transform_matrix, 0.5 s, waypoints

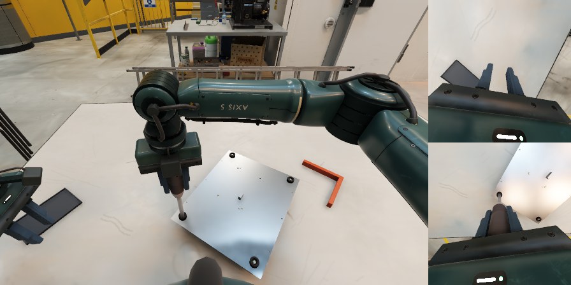R 381 69 185, -1 0 -100, 19 -98 0, 30. L 322 352 127, 0 -18 -98, -100 -1 0, 30. Base. Camera 114 -3 532, 76 -3 -65, -3 -100 0
right matrix: 0.983 0.186 -0.006 0.381 0.186 -0.983 -0.001 0.069 -0.006 0.000 -1.000 0.185; gripper: 0.030
left matrix: 0.011 -1.000 0.003 0.322 -0.984 -0.011 -0.176 0.352 0.176 -0.001 -0.984 0.127; gripper: 0.030
base: 0.000 0.000 0.000

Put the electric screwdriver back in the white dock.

right matrix: 0.983 0.186 -0.008 0.379 0.186 -0.983 -0.002 0.066 -0.008 0.001 -1.000 0.215; gripper: 0.001
